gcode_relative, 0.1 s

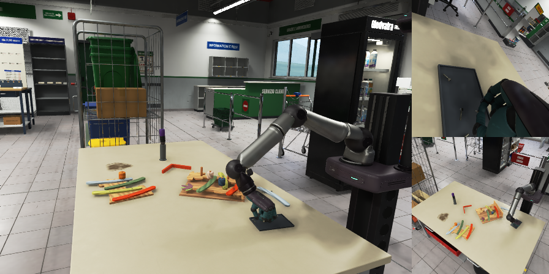R 587 71 12, -2 3 -100, -69 72 4, 0, tips 18 41 105, 19 54 106, 6 45 63, -10 43 56, -22 42 50. Base. Camera 1181 916 573, -37 -90 -22, -93 37 3

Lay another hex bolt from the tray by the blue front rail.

G91 G1 X0.0 Y0.0 Z0.5
